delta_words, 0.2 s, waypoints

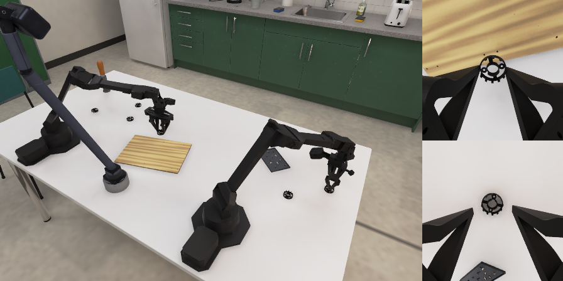R 496 830 784, 0 100 0, -52 0 -85, 56. L -245 805 1113, 2 100 0, -85 2 52, 37. Camera 1633, 0 62 79, 100 0 0

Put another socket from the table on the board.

R left 1 down 6 tipaway 0 open 1 L down 7 near 1 tipaway 0 close 4
